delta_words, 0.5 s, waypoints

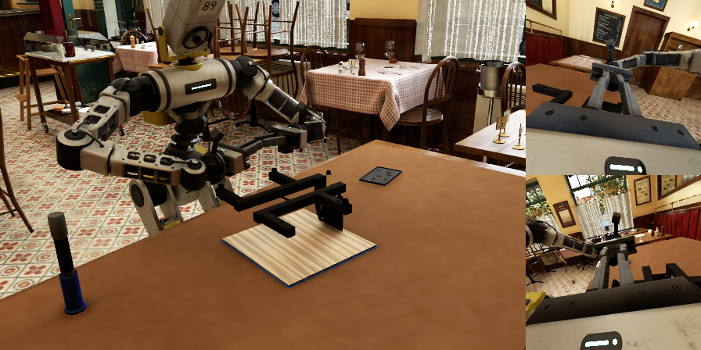R -39 421 1292, 70 -11 70, 71 0 -71, 17. L -21 418 1310, -71 -11 -70, -70 0 71, 28. Base. Camera 690, -2 37 93, 100 4 0

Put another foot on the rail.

R right 0 close 16 L down 1 tipaway 0 close 28 B500500500
